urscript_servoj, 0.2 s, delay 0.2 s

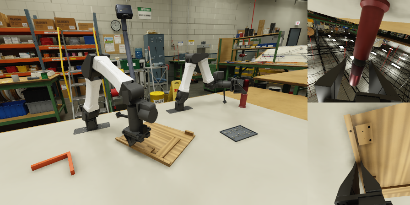R joints 31 26 95 59 90 0, 347 -132 784, 0 0 -100, -51 86 0, 10. L joints -83 15 141 -66 47 1, 231 724 876, 77 64 0, -64 77 -1, 62. Camera 891 -222 1161, -88 34 -33, 38 93 -5
servoj([0.5328, 0.4554, 1.6549, 1.0346, 1.5742, -0.0073]) # right
rq_move(220) # right
servoj([-1.4445, 0.2670, 2.4588, -1.1587, 0.8252, 0.0135]) # left
rq_move(45) # left

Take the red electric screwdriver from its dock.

rq_move(236) # right
servoj([-1.4450, 0.2715, 2.4542, -1.1583, 0.8285, 0.0199]) # left
rq_move(170) # left
